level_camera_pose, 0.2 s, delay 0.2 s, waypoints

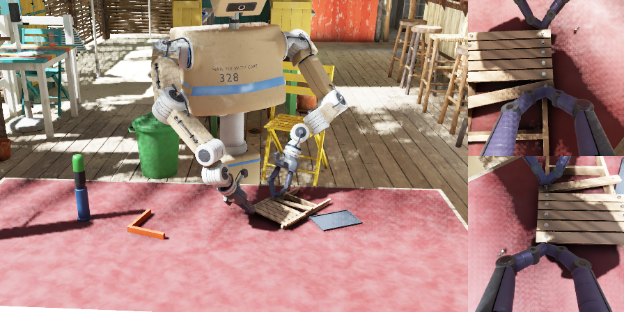R 55 804 1511, 46 76 45, 70 1 -72, 0, tips 0 -4 142, 0 2 143. L 149 792 1610, -38 84 -39, -71 0 71, 0, tips 0 5 145, 0 -5 145. Base. Camera 828, 0 37 93, 100 0 0
R514701628546576545570501428000t500500500i500500500 L537698652462584461429500571000t500500500i500500500 B500500500

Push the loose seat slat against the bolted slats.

R516701630547575547570500429000t500516491i500475484 L535698651459582460430500571000t500476486i500534478
